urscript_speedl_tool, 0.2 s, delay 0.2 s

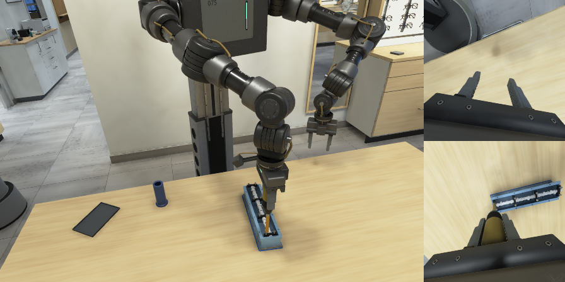R 125 544 580, 0 100 0, -10 0 99, 35. L 408 628 977, 0 100 0, 92 0 -39, 60. Base. Camera 744, -3 51 86, 100 7 0

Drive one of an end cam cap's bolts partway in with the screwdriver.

speedl(in_tool([-0.001, -0.002, 0.009, 0.00, 0.00, 0.00]), a=5) # right
rq_move(198) # right
speedl(in_tool([0.000, 0.000, 0.000, 0.00, 0.00, 0.00]), a=5) # left
rq_move(115) # left
set_base([0.000, 0.000, 0.00])
